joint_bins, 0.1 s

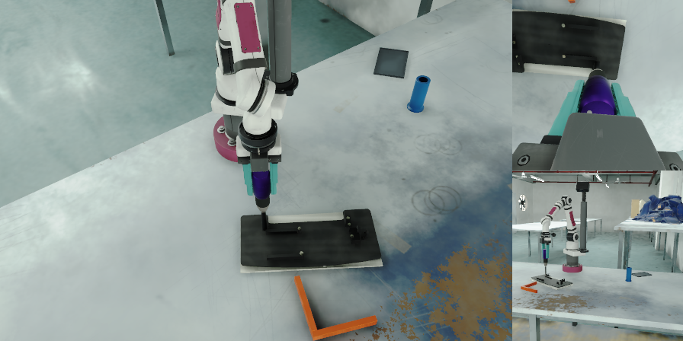R joints -23 11 121 -16 55 -5, 292 119 171, 1 0 -100, 23 -97 1, 37. Camera 812 264 857, -63 -18 -76, -21 98 -6

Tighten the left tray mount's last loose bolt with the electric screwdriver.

128 128 128 128 128 128 0
